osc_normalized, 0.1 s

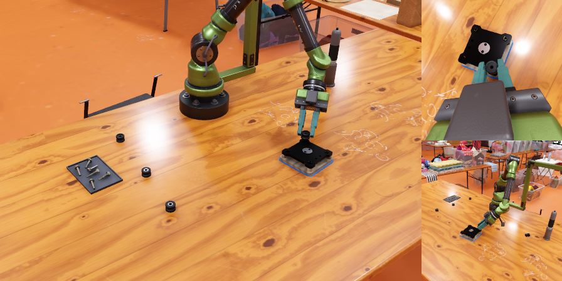R 377 102 59, 42 -55 -72, -80 -60 0, 25. Camera 1199 -852 815, -68 50 -54, 59 81 1

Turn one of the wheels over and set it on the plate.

[0.004, -0.002, -0.008, 0.000, 0.000, 0.000, 0.99]
